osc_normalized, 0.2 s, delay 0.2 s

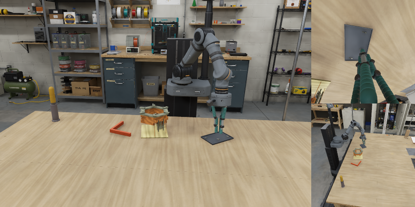R 542 198 57, 14 2 -99, 8 100 3, 14. Base. Camera 1678 -31 595, -94 -9 -33, -10 100 0

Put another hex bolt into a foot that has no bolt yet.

[-0.002, 0.021, -0.034, 0.014, -0.008, 0.037, 0.78, 0.000, 0.000, 0.000]
